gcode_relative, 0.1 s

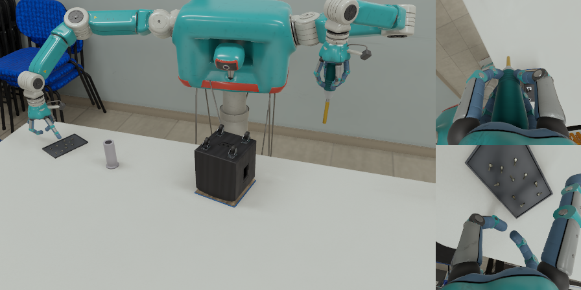R 329 -691 827, 0 0 -100, 91 -42 0, 11, tips 0 -12 111, 97 0 108, 0 13 111, -96 0 108. L 398 350 1154, -1 1 -100, 94 35 0, 27, tips 0 20 122, 20 0 122, 0 -20 122, -21 0 122. Base. Camera 1589 264 1693, -82 -17 -55, -20 98 -1

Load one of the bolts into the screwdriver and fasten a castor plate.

T1 G91 G1 X-2.1 Y2.1 Z-1.9 A0.0 B0.1 C-0.7 S11.2
T2 G91 G1 X0.0 Y0.0 Z0.0 A0.0 B0.0 C0.0 S11.9
